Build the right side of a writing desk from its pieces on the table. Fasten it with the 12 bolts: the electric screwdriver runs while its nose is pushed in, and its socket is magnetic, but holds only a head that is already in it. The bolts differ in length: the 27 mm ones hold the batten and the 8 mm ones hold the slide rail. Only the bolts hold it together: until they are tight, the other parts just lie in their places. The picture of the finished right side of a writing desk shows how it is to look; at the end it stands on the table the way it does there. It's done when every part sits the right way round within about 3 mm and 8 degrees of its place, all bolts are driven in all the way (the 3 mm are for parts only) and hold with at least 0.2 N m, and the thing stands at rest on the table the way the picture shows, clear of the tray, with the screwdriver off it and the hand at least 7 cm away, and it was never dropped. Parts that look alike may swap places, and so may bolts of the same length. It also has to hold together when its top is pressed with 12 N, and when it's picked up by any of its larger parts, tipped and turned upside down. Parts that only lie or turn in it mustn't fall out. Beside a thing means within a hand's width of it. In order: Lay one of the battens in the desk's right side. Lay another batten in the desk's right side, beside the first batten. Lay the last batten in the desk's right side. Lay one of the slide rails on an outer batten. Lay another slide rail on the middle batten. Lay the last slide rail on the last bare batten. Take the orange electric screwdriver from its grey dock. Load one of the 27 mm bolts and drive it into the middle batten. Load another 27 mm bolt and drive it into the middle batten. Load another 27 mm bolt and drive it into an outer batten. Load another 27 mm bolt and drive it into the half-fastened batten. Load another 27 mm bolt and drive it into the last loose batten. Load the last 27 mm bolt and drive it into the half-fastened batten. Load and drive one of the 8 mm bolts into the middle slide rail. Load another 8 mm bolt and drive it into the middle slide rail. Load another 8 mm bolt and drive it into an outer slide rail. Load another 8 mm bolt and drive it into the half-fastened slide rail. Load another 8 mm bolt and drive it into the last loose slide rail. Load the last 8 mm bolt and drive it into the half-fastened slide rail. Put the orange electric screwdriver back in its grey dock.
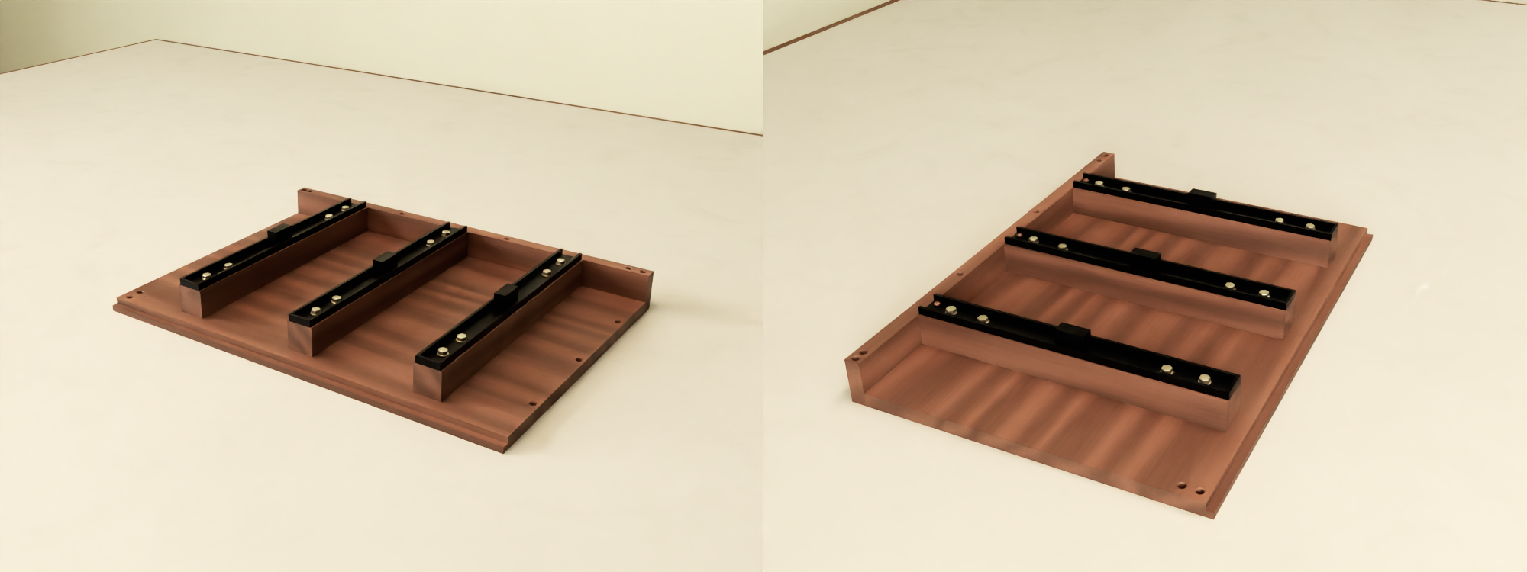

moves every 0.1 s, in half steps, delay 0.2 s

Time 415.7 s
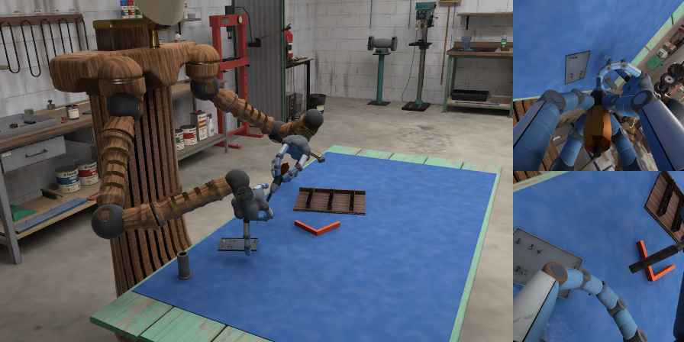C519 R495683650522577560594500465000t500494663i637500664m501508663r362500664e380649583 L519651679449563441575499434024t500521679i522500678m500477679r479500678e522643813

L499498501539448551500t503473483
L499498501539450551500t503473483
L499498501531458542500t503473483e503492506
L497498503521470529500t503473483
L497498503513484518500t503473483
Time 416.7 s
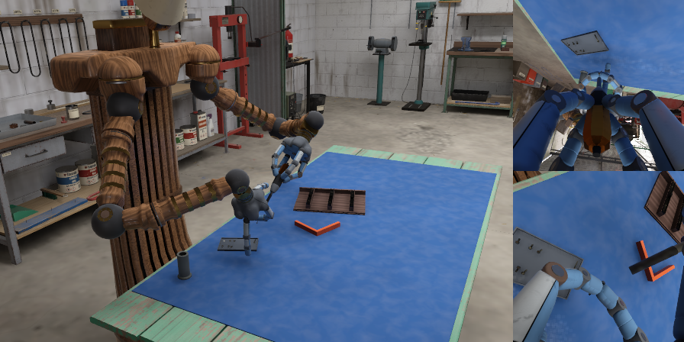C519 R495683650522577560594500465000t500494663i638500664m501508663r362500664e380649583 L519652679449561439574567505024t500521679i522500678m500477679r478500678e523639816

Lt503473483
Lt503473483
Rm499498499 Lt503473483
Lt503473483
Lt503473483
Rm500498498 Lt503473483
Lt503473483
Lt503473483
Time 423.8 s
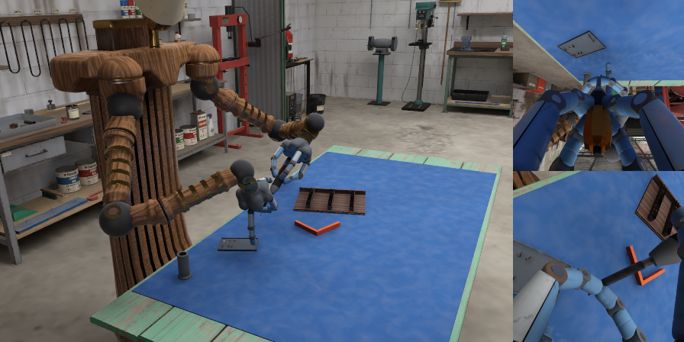C519 R499677655522577560594500465000t500494663i628500670m500507663r371500670e387647581 L519653678448560439580559490024t500521679i522500678m500477679r479500678e522642815

R500498503 L496498501470536465500t503473483e500506492
Rm501495496 L496498501491510490500t503473483
L497500500516480520500t503473483
L497500500530464535500t503473483
L497500500531462537500t503473483e503490506
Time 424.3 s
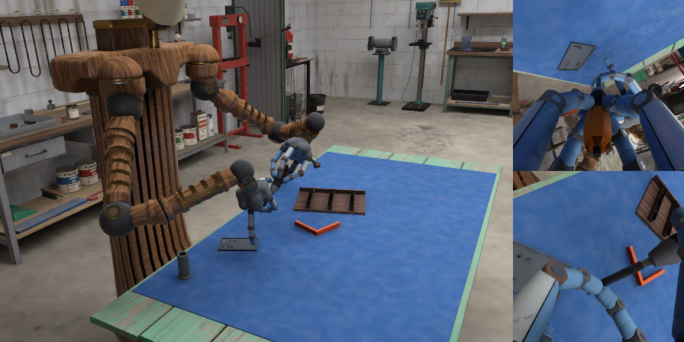C519 R499677655522577560594500465000t500494663i628500670m500507663r371500670e387647581 L518652678447560440584526452024t500521679i522500678m500477679r479500678e521644813

L497498500511486515500t503473483
L497498500486514485500t503473483
L496498498474532469500t503473483
R498498504m502495496 L496496498468540462500t503473483e505504487
L497496500466542460500t503473483
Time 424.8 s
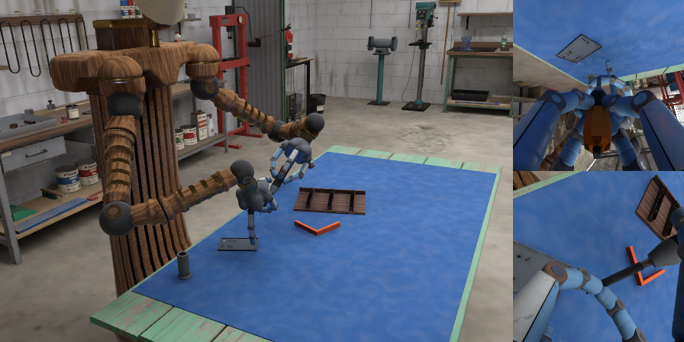C519 R499677655522577560594500465000t500494663i628500670m499507663r371500670e387647582 L518653678448560440585544470024t500521679i522500678m500477679r479500678e521643814

R499496501 L497498500468540462500t503473483
L496498498468538462500t503473483
R499496501m501497498 L494498500469538463500t503473483e500504492
L494498500480524475500t503473483
Lt503473483
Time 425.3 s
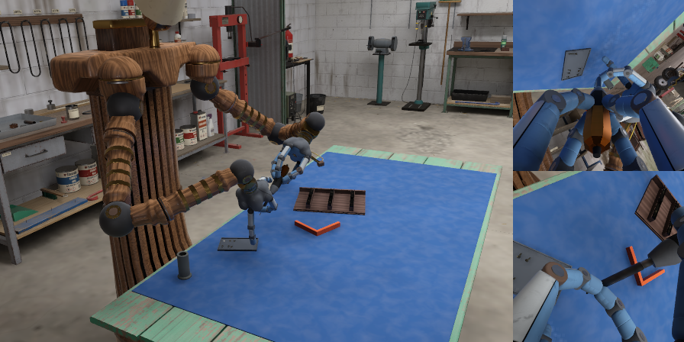C519 R499677655522577560594500465000t500494663i628500670m499506662r371500670e387647582 L518652678447561441576503435024t500521679i522500678m500477679r479500678e521645811

R500498503 L496498498499502499500t503473483
Lt503473483
Lt503473483
Lt503473483
Lt503473483
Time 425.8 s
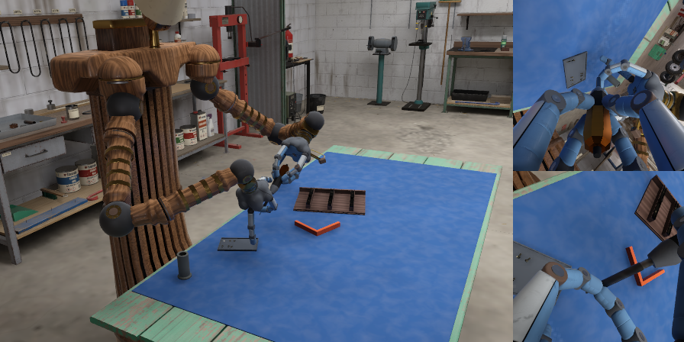C519 R499677656522577560594500465000t500494663i628500670m499506662r371500670e387647582 L518652678448562441565484426024t500521679i522500678m500476679r479500678e521645811

R499498501i499500501r502500501 Lt503473483
Ri497500502r504500502 Lt503473483
R499498499m501498498r503500502 Lt503473483
R499500499t500502499i499500500m501499499r500500501 Lt503473483
R494504497i503500499r497500499 Lt503473483
R490508495i505500497r496500497 Lt503473483
R486516488t500501499i505500497m501499499r495500497 Lt503473483
R484526480i504500497r495500496 Lt503473483
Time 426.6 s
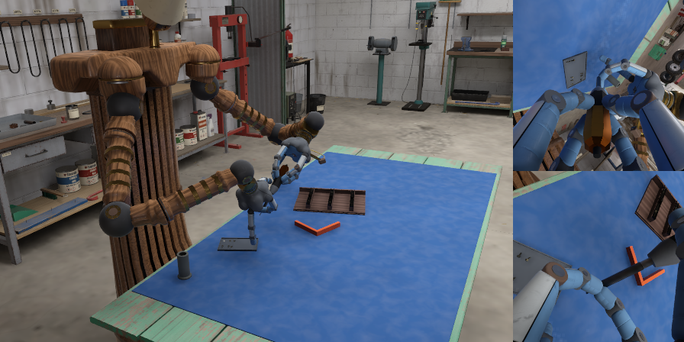C519 R499677655522577560594500465000t500494663i627500671m499506662r372500671e386647582 L518653678448562441565484426025t500521679i522500678m500476679r478500678e521645811

R485526481i504500497m499499499r495500497 Lt503473483
R488518487i504500497r497500497 Lt503473483
R493510493m500499499r497500498 Lt503473483
R497506500i503500498 Lt503473483
Rr498500499 Lt503473483
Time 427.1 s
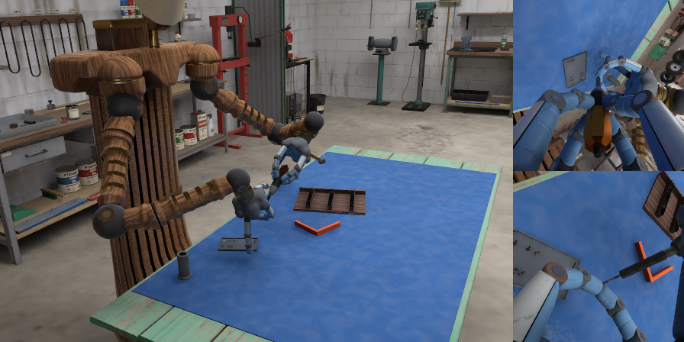C519 R496683651522577560594500465000t500494663i634500667m500507662r365500667e380649583 L518652678448562442565484426025t500521679i522500678m500477679r478500678e521645811

Ri502500499r499500499 Lt503473483
Lt503473483
Rr499500499 Lt503473483
Lt503473483
Lt503473483
Lt503473483
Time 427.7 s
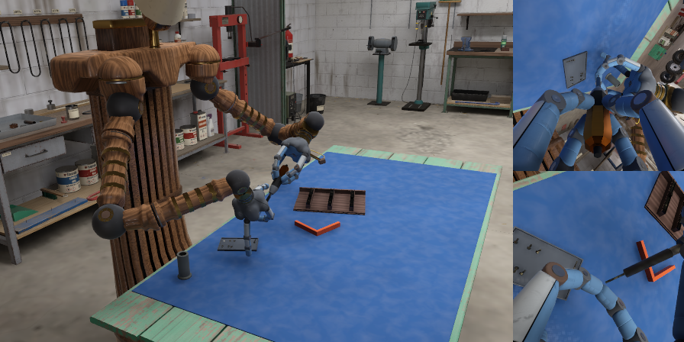C519 R496684651522577560594500465000t500494663i638500664m500507662r363500664e380649583 L518652678448562442565484425025t500521679i522500678m500477679r478500678e521645811

Lt503473483
Lt503473483
Lt503473483
Lt503473483
Lt503473483
Lt503473483
Lt503473483
Lt503473483
R493496495t500500499i501500499m500499500r499500499 L503494506t503473483
R482492487t500495500i504500497m500504500r496500497e485492492 L512486513t503473483
R474490481495490491500i507500494m500504501r493500495 L529476525506496503500t503473483i469501481
R471490480482468478500t500495501i507500494m500505501r493500494 L549470536517486509500t503473483
R476492489474450469500t500497500 L566470542529472514500t503473483e532440523
R490498504470440465500r498500498 L570480547543458520500t503473483
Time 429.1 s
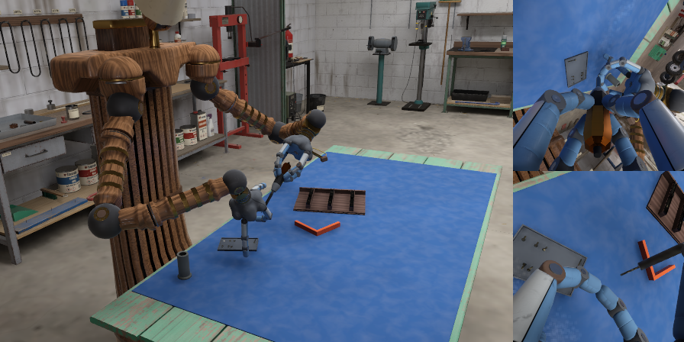C519 R493683648522577560594499466000t500491663i640500663m500509662r360500662e377648582 L520651680448562442565485426025t500521679i522500678m500477679r478500678e522643812

R499502514469434463500 L570488547550450522500t503473483
R502504517469432466500e542462475 L565492544550444522500t503473483e535424517
R501504516470432468500 L563492542549440520500t503473483
R498504515472430469500 L565492544549440518500t503473483
R498504515471430472500 L568492544547438516500t503473483e528424507
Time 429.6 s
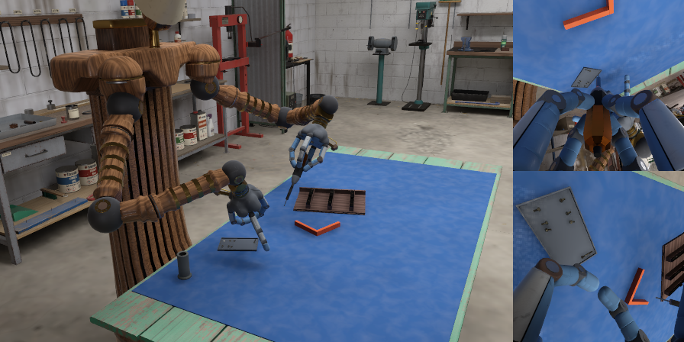C519 R490683648518586549589465530006t500487663i645500658m500513663r354500657e381639576 L541646693457576450589525461024t500521679i522500678m500477679r478500678e531624819

R499504514473428473500 L571494538545434513500t503473483r530500481
R502506514473428476500e556452481 L571494538542432510500t503473483e523432501
R502506514475426479500 L566494539538432509500t503473483
R501504516475426482500 L565494544537430507500t503473483e516438499
R501504516475426482500 L565492544535428503500t503473483
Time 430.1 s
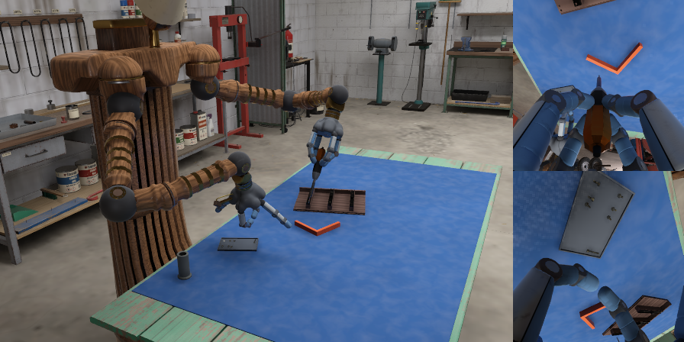C519 R490685652513593535536463586006t500487663i645500658m500513663r354500657e394628571 L561646705471589465585541534024t500521679i522500678m500477679r478500678e537605822

R501506516478424485500 L565488541533428500500t503473483
R499506514478422488500e566448501 L564488539530426500500t503473483e513446488
R499504514479422489500 L565492538527426497500t503473483
R501504516479422492500 L566496539526424493500t503473483
R501504516479422495500 L564508537523428492500t503473483e511468482
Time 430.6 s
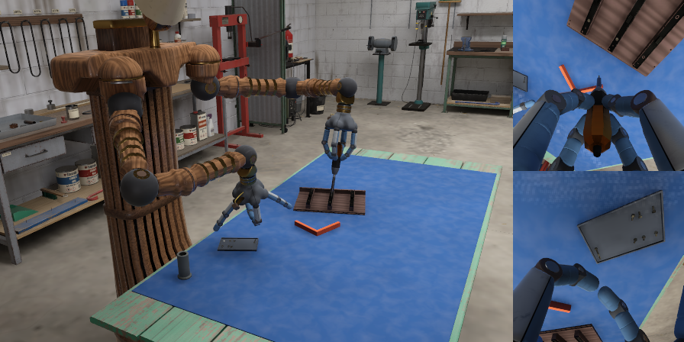C519 R491687656507598520461484591006t500487663i645500658m500513663r354500657e411615569 L581645717486597481537523590024t500521679i522500678m500477679r478500678e540589822

R499504517482422498500 L558522533519436491500t503473483
R498514515484424501500e566458521 L541530524513452491500t503473483
R498530513486432502500 L518530511506478495500t503473483
R497540508490450501500 L501522501t503473483
R498540504494474500500 L496510498500500497500t503473483
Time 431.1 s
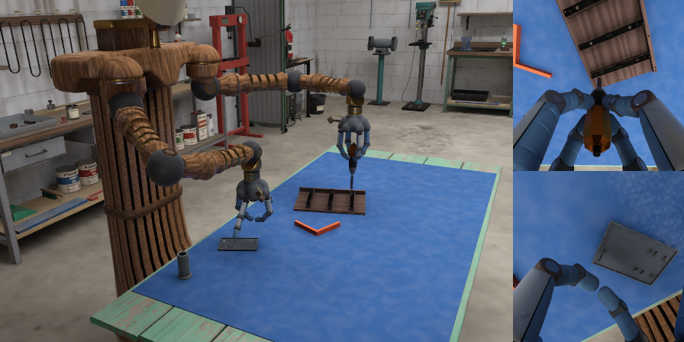C519 R491690660501600505408499539006t500487663i645500658m500513663r354500657e431602573 L598650727500600496477504597024t500521679i522500678m500477679r478500678e542583819

R499530499 L494498497t503473483i469501480
Lt503473483
Lt503473483
Lt503473483
Lt503473483
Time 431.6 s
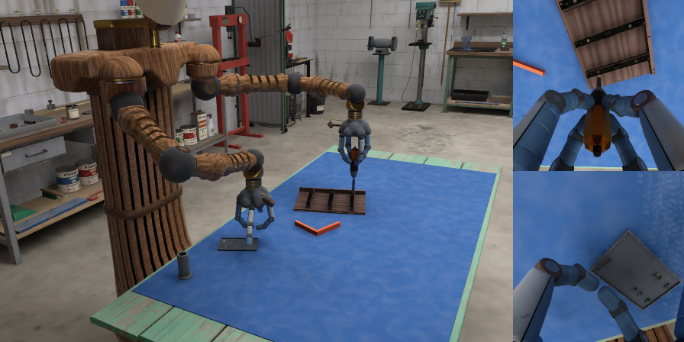C519 R492699661500600499401500516006t500487663i645500658m500513663r354500657e436602577 L599654727501600497475503597024t500521679i522500678m500477679r478500678e542584818

Lt503473483
R497500500 Lt503473483
Lt503473483
Lt503473483
Lt503473483
Lt503473483
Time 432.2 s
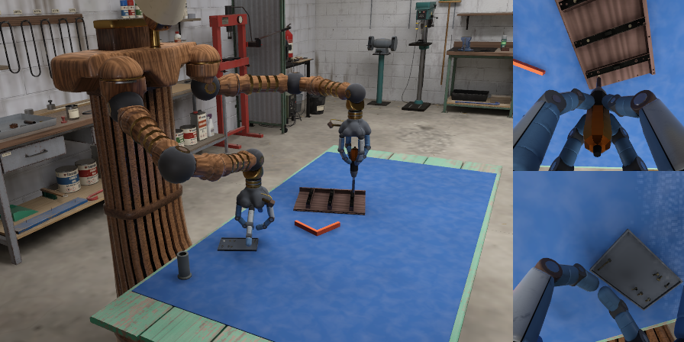C519 R492699661500600500401500516006t500487663i645500658m500513663r354500657e436602577 L599654727501600497475504597024t500521679i522500678m500477679r478500678e542584819

Lt503473483
R497498500 Lt503473483
Lt503473483
Lt503473483
Lt503473483
Lt503473483
Lt503473483
L494506500t503473483
L490518501t503473483m500537475
L490522501t503473483
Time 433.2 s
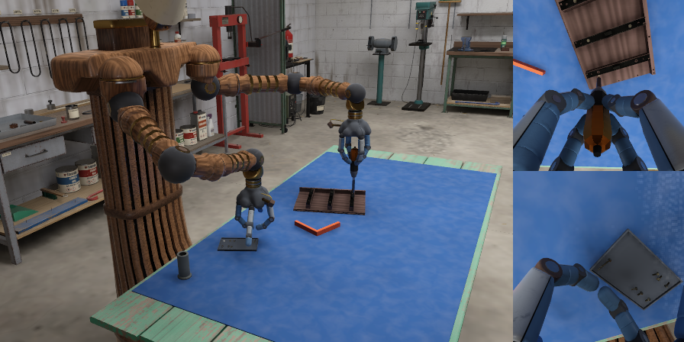C519 R492699661500600500401500516006t500487663i645500658m500513663r354500657e436602577 L599654727501600497475504597024t500521679i522500678m500477679r478500678e542584818

L494518500t503473483
L496510498t503473483
Lt503473483
Lt503473483
Lt503473483
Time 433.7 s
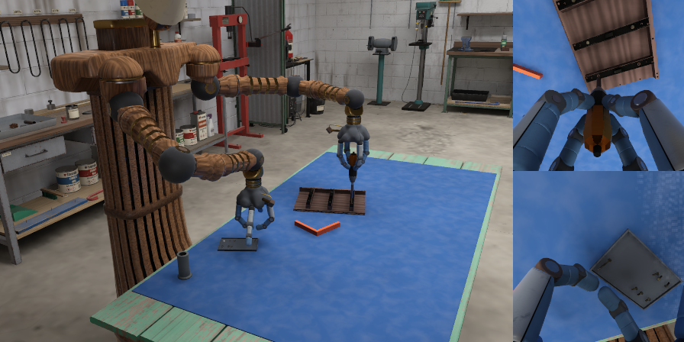C519 R492699661500600500401500516006t500487663i645500658m500513663r354500657e436602577 L598659728501600497475503597024t500521679i522500678m500477679r478500678e541588819

Lt503473483
Lt503473483
Lt503473483
Lt503473483
Lt503473483
L497498500t503473483
L497500500t503473483
L497500500t503473483
L496498498t503473483
L497498497t503473483e505496490
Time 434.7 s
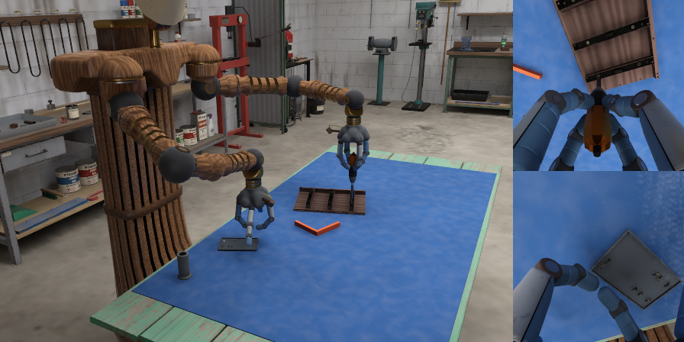C519 R492699661500600500401500516006t500487663i645500658m500513663r354500657e436602577 L598660728501600497475504597024t500521679i522500678m500477679r478500678e541588819

L497500497t503473483
Lt503473483
Lt503473483
Lt503473483
Lt503473483
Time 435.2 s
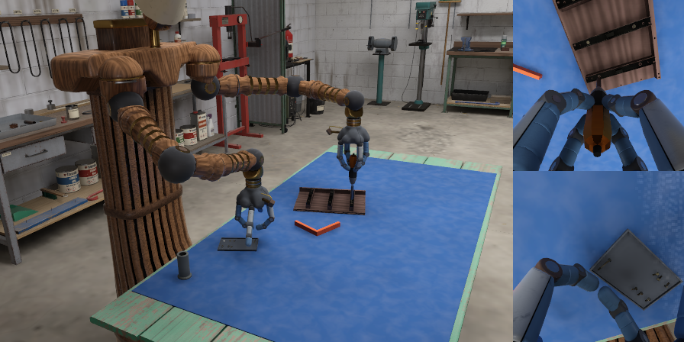C519 R492699661500600500401500516006t500487663i645500658m500513663r354500657e436602577 L598661727501600497475503597024t500521679i522500678m500477679r478500678e542588819

Lt503473483
Lt503473483
Lt503473483
L497498500t503473483
L499500499t503473483
L499504499t503473483
L497506500t503473483
L497506500t503473483
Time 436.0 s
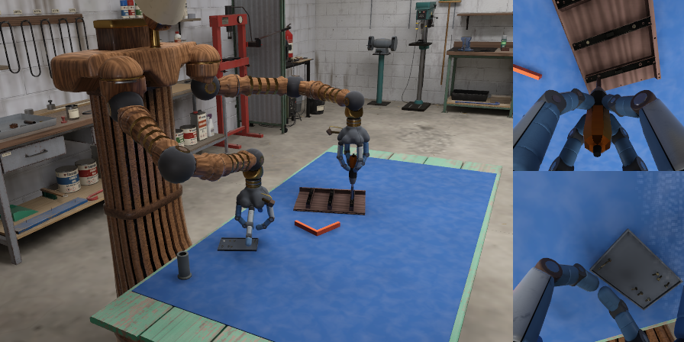C519 R492699661500600500401500516006t500487663i645500658m500513663r354500657e436602577 L598661727501600497475504597024t500521679i522500678m500477679r478500678e542588819

L497504500t503473483
L497504500t503473483
L497504500t503473483
L496502498t503473483
Lt503473483
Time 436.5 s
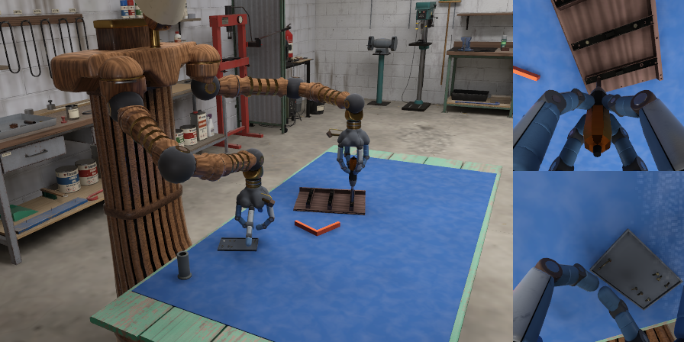C519 R492699661500600500401500516006t500487663i645500658m500513663r354500657e436602577 L598664727501600497475503597024t500521679i522500678m500477679r478500678e541590818

Lt503473483
L497498500t503473483
Lt503473483
Lt503473483
Lt503473483
Lt503473483
Lt503473483
Lt503473483
Lt503473483
Lt503473483i469500480
Lt503473483
Lt503473484
Lt503473484m501537475
L497502500t503473483
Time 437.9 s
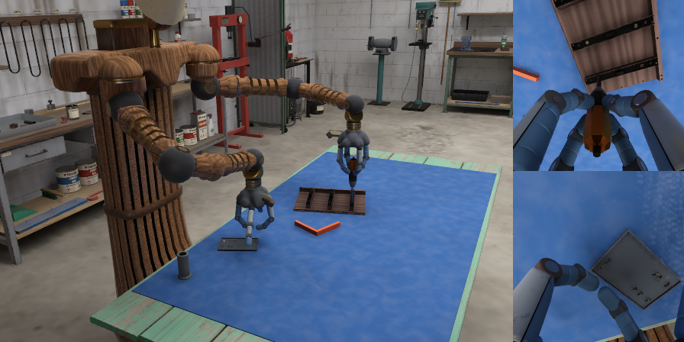C519 R492699661500600500401500516006t500487663i645500658m500513663r354500657e436602577 L598665727501600497475503597024t500521679i522500678m500477679r478500678e541591818

Lt503473483
L497502500t503473483
Lt503473483
Lt503473483
Lt503473483
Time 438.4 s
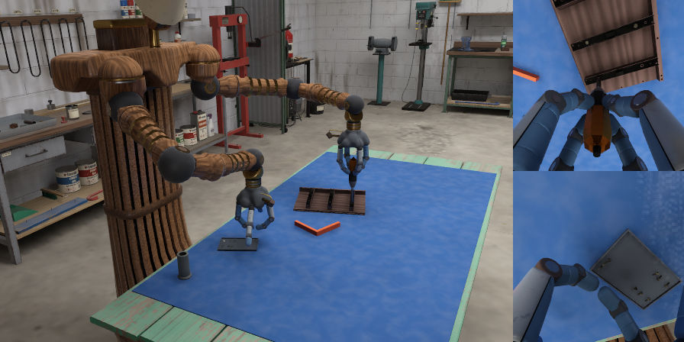C519 R492699661500600500401500516006t500487663i645500658m500513663r354500657e436602577 L598665727501600497475504597024t500521679i522500678m500477679r478500678e541591818

L496502498t503473483e502524490
L497504497t503473483
L499506499t503473483
Lt503473483
Lt503474483
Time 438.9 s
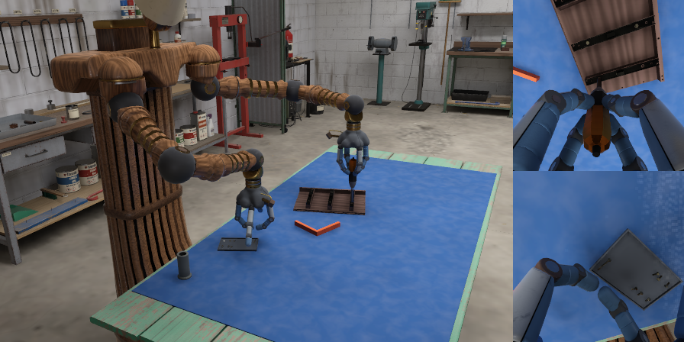C519 R491699661500600500401500516006t500487663i645500658m500513663r354500657e436603577 L598665727501600497475504597024t500521679i522500678m500476679r479499678e541594818

L497504500t503474483
Lt503474484
L497506500t503474484
Lt503474484
Lt503474484m500538475
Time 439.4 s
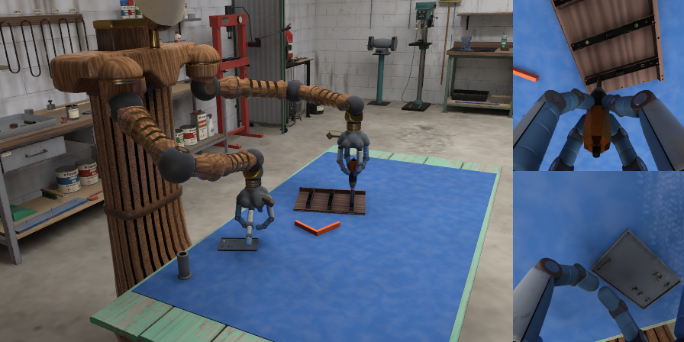C519 R492699661500600500401500516006t500487663i645500658m500513663r354500657e436603577 L598666727501600497475504597024t500520679i522500678m500476679r479499678e541594818

Lt503474484
Lt503474484
L497506500t503474484
Lt503474484
Lt503474484
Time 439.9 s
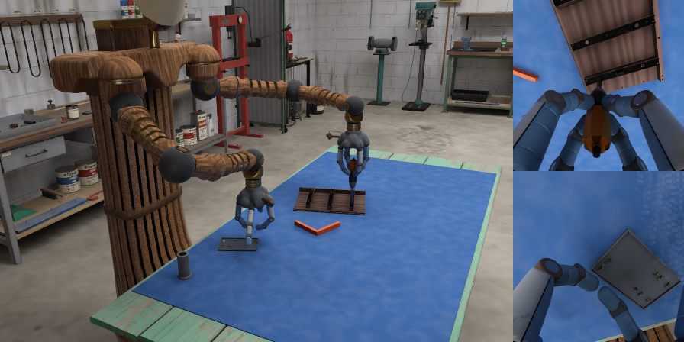C519 R492699661500600500401500516006t500487663i645500658m500513663r354500657e436603577 L598666727501600497475504597024t500520679i522500678m500476679r478499678e541594818

Lt503474484
L497506500t503474484
Lt503474484
R497506497500500497500 Lt503474484
R498516491500500494500 Lt503474484
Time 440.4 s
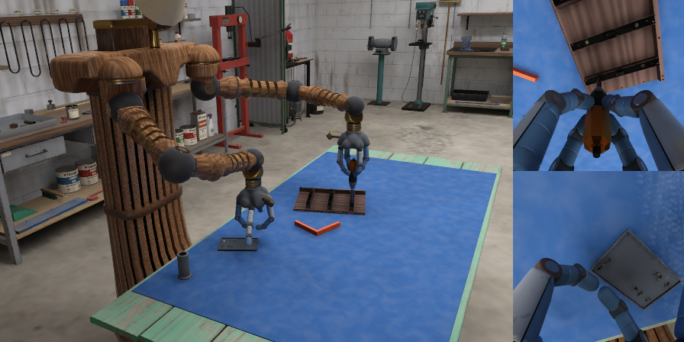C519 R492699661500600500401500516006t500487663i645500658m500513663r354500657e436603577 L598666727501600497475504597024t500520679i522500678m500476679r478500678e541594818

R495528486499500490500 L496506498t503474484
R495540480498500486500 Lt503474484
R495538483499500487500 Lt503474484
R496528490500500492500 L497506500t503474484
R495518494 Lt503474484
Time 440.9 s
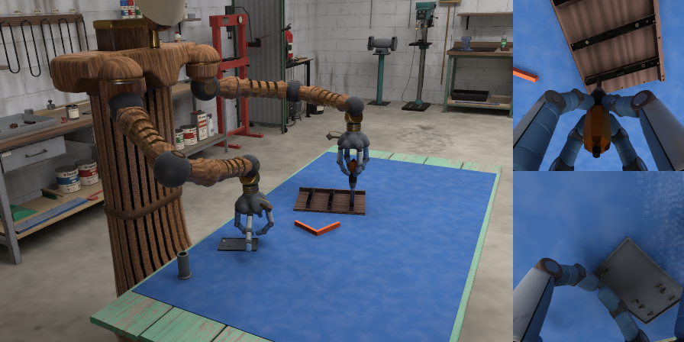C519 R491704659505600499401505516006t500487663i645500658m500513663r354500657e432606575 L598667727501600497475504597024t500520679i522500678m500476679r478500678e541594818

R496512498 Lt503474484
R493506501 L497508500t503474484
R489502502 Lt503474484
R487502501500500506500 Lt503474484
R489504500502500514500t500499502 Lt503474484
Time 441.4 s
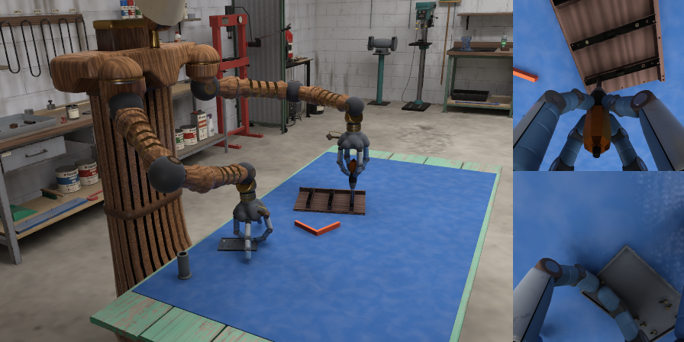C519 R491710657510599499402510516006t500488662i645500658m500513663r354500657e429609574 L598667727501600497475504597024t500520679i522500678m500476679r478500678e541594818

R492504500502500514500 Lt503474484
R493506501501500510500 L497508500t503474484
R496508501501500507500 Lt503474484
Lt503474484
Rt500503502m500496501 Lt503474484
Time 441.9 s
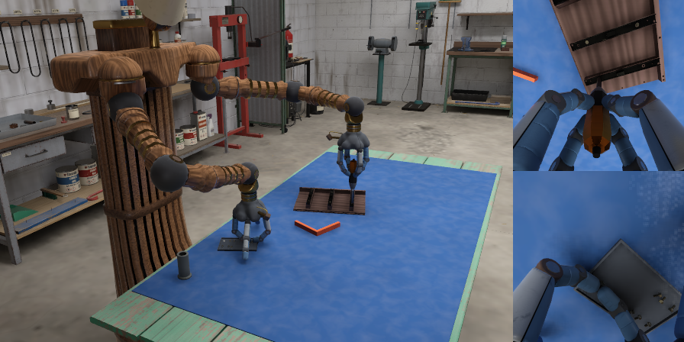C519 R488710657503600500401503516004t500489662i645500658m500512662r354500657e431608575 L598667727501600497475504597024t500520679i522500678m500476679r478500678e541595818

Lt503474484
Rt500503502m500496501 Lt503474484i469501480
Rt500499501m499500500 L497508500t503474484
Rt500501498i497500503m500497497r503500503 Lt503474484
Ri494500505r507500506 Lt503474484
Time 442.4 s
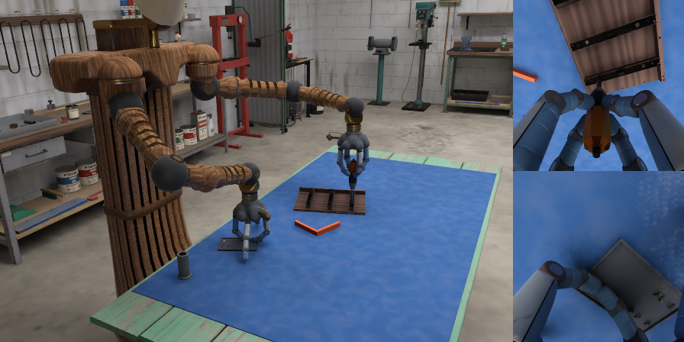C519 R488710657501600500401500516000t500492662i645500658m500509662r354500657e431608575 L598667727501600497475504597024t500520679i522500678m500476679r478500678e541595818

Ri492500506m500496498r508500506 Lt503474484
Ri492500506r508500506 Lt503474484
Ri492500506r508500506 Lt503474484
Ri494500505r507500505 Lt503474484
Rt500502500i493500505r508500505 Lt503474484
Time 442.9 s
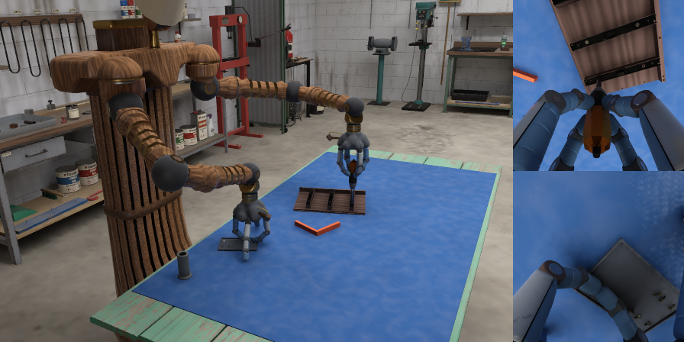C519 R488711657501600500401500516000t500492661i638500664m500508661r362500664e432609576 L598667727501600497475504597024t500520679i522500678m500476679r478500678e541595818

Ri492500505 L497508500t503474484m501538474r530500480
Ri493500504r508500505 Lt503474484
R499502499i493500504r506500504 Lt503474484
R497496500 Lt503474484i470501481
R497488500 Lt503474484r530500481
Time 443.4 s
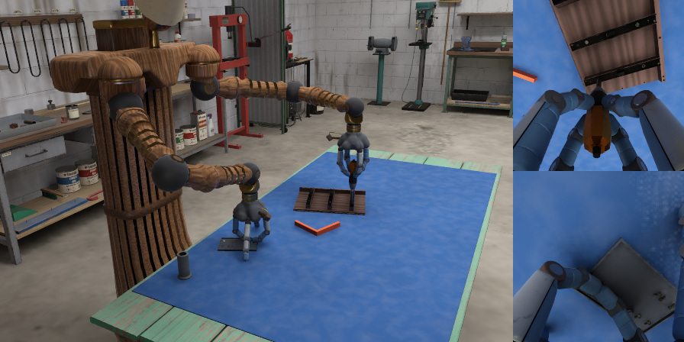C519 R488711657500600500401500516000t500493661i635500666m500508662r366500667e432608576 L598667727501600497475504597024t500520679i522500678m500476679r479499678e541595818

R499478501 Lt503474484
R500466503 Lt503474484
R498456504e509470498 Lt503474484
R500454503 Lt503474484i469502480
R500464503 L497508500t503474484
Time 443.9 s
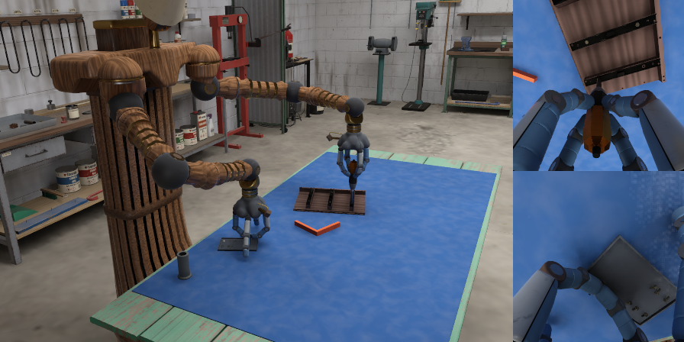C519 R488706658500600500401500516000t500493662i629500670m500508662r371500670e432606575 L598668727501600497475504597024t500520679i521499678m499476679r478500678e541595818

R499478501 Lt503474484i470501481
Lt503474484
Lt503474484i469501481
R497500500 Lt502474484i471506481m508538474r532495480
Lt502474484i472508482r533493480
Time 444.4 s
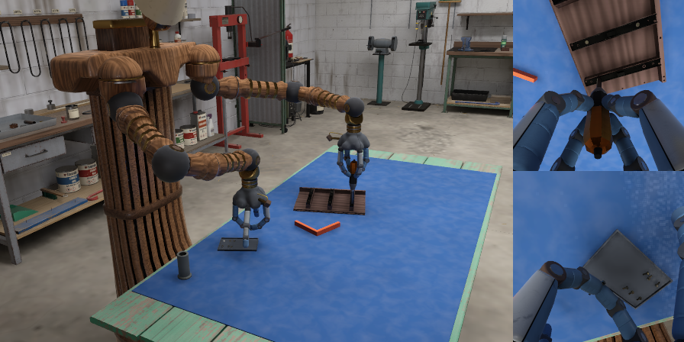C519 R488698658500600500401500516000t500493662i629500670m500507662r371500670e433601574 L598668727501600497474504597024t500520679i520496677m494476679r477503679e541595818

Rt500502498 Lt502474484i473505483r532496480
Lt502474484r531498480
Lt502474484i471502482
Lt503474484m500538474r530500481
Rm501497498 Lt503474484
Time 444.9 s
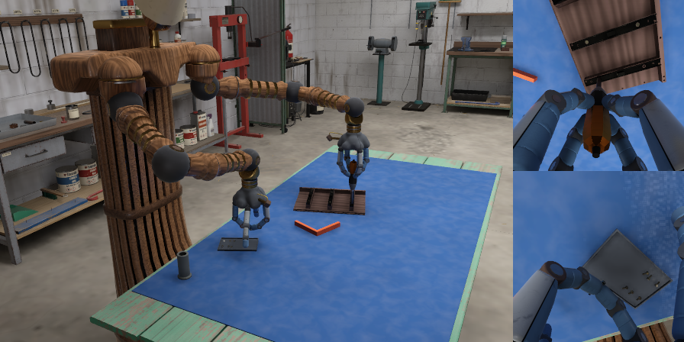C519 R488698658500600500401500516000t500493661i629500670m500507662r371500670e433601574 L598668727501600497475504597024t500520679i522501678m501476679r479499678e541595818

Lt503474484
Lt503474484
Lt503474484
Lt503474484i470501482
Lt503474484
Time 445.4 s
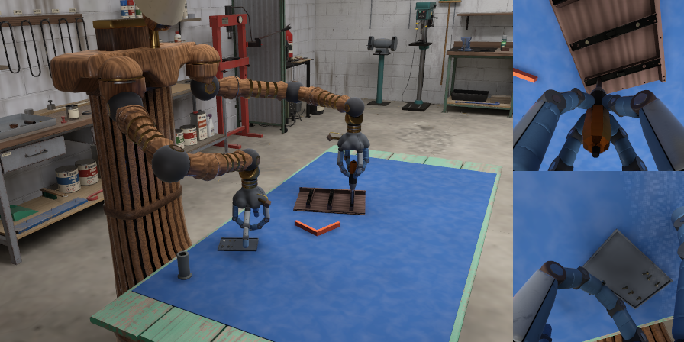C519 R488698658500600500401500516000t500493661i629500670m500507662r371500670e433601574 L598668727501600497475504597024t500520679i522501678m501476679r479499678e541595818

Lt503474484r530501481
Lt503474484
Lt503474484i470500482m499538474
Lt503474484
Lt503474484
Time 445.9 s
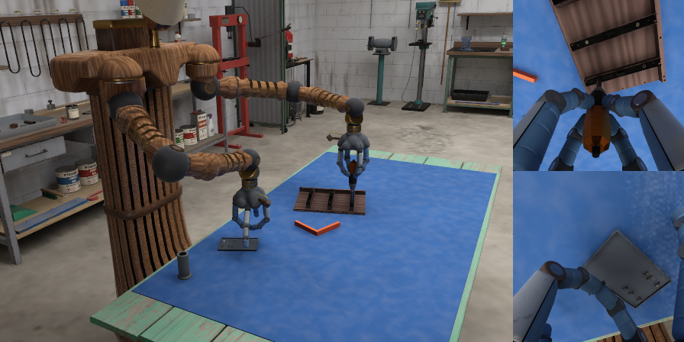C519 R488698658500600500401500516000t500493661i629500670m500507662r371500670e433601574 L598668727501600497475504597024t500520679i522500678m501476679r479499678e541595818

Lt503474484i470501481
Rm500498499 Lt503474484
Lt503474484
Lt503474484
L497506503t503474484
L501502510493500504500t503474484
L505496517488500508500t503474484
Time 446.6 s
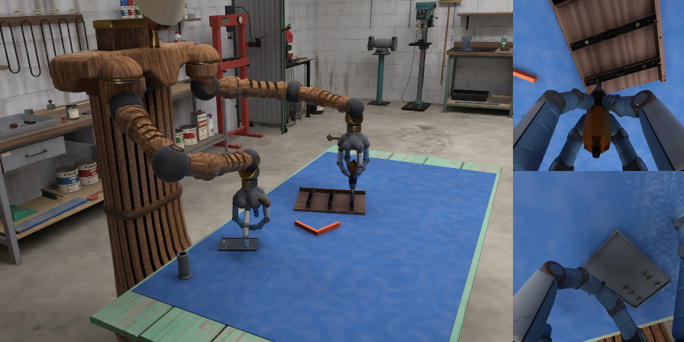C519 R488698658500600500401500516000t500493661i629500670m500507662r371500670e433601574 L598668727501600497475504597024t500520679i522500678m500476679r479499678e541595818

L505496514t503474484
L500498503t503474484i469501481
L492496488506500495500t503474484
L487494482512500492500t503474484
L488488487509500495500t503474484i469501480
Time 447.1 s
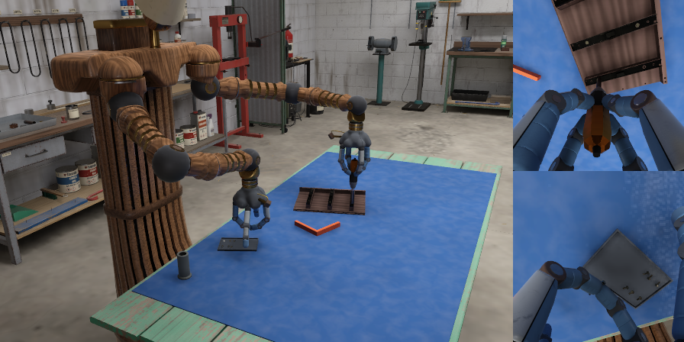C519 R488698659500600500401500516000t500493661i629500670m500507662r371500670e433601574 L599667729497600491475508596024t500521679i522500678m500476679r479499678e540597820

L495482494t503474484e506484489
Rt500503498 L499472501t503474484
L500470503t503474484
L499480501t503474484
Lt503474484
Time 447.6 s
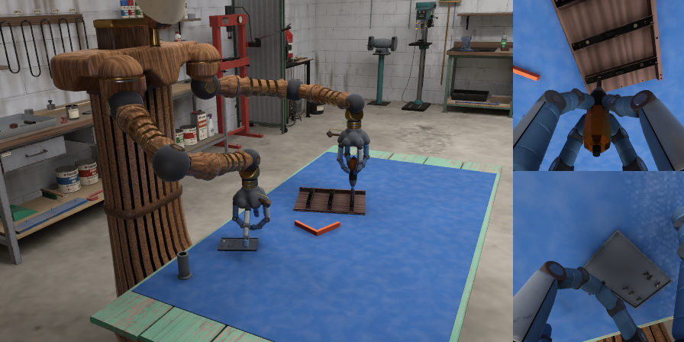C519 R488698658500600500401500516000t500493662i629500670m500507662r371500670e433600574 L598663727501600497475503597025t500521679i522500678m500477679r479500678e541592818

Lt503474484
Lt503474484
Lt503474484
Lt503474484
Lt503474484
Lt503474484
Lt503474484
Lt503474484
Lt503474484
Lt503474484
Lt503474484
Lt503474484
Lt503474484i469500480
Lt503474484
Lt503474484
Lt503474484
Lt503474484
